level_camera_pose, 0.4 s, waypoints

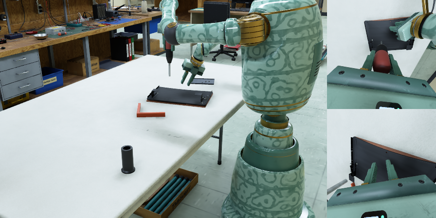R 109 580 1762, -40 90 16, 91 38 17, 27. L 22 386 1727, -1 100 0, 81 0 -59, 36. Base. Camera 648, -1 38 92, 100 2 0
R527645691460590516591538517027 L505596682499600500581500441036 B500500500

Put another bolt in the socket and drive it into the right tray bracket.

R541648709475596510596526489031 L510594681500600499581499441026
